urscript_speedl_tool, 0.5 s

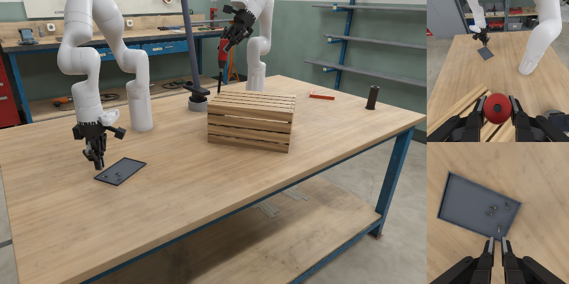R -354 475 827, 0 100 0, -4 0 -100, 11. L 45 185 1205, -59 72 -36, -51 1 86, 37. Camera 534, 0 44 90, 100 0 0

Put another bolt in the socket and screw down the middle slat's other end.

speedl(in_tool([0.000, 0.000, 0.000, 0.00, 0.00, 0.00]), a=5) # right
rq_move(222) # right
speedl(in_tool([0.038, -0.003, 0.033, 0.00, -0.25, -0.02]), a=5) # left
rq_move(174) # left
